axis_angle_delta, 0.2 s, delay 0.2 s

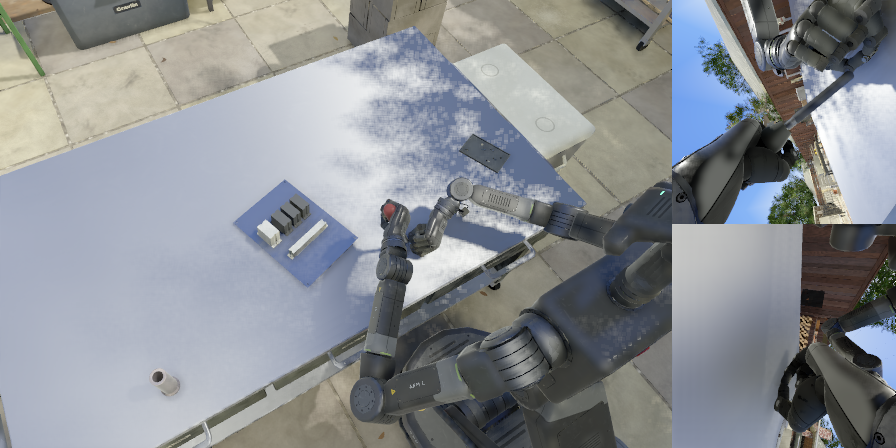R 448 96 4, 33 75 -58, -91 41 0, 0, tips 18 39 106, 19 51 107, 7 45 63, -10 43 56, -22 42 51. L 537 160 148, 95 6 -30, -13 97 -19, 0, tips 35 -62 103, 20 -35 71, 6 -34 71, -9 -30 67, -21 -29 65. Base. Camera 28 654 1244, 41 -28 -87, -50 -86 4

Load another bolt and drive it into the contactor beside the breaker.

right position: 0.0 0.0 -0.1; thumb: 0.0 0.3 -0.1; index: 0.1 -0.4 -0.3; middle: 0.0 0.0 0.0; ring: 0.0 0.0 0.0; little: 0.0 0.0 0.0
left position: -0.2 -0.8 -1.4; rotation: -0.31 0.95 0.04 0.3; thumb: -0.1 -0.3 -0.1; index: 0.2 -0.8 -1.5; middle: 0.0 -1.1 -1.4; ring: -0.1 -1.1 -1.6; little: -0.1 -1.2 -1.8
base: 0.0 0.0 0.0
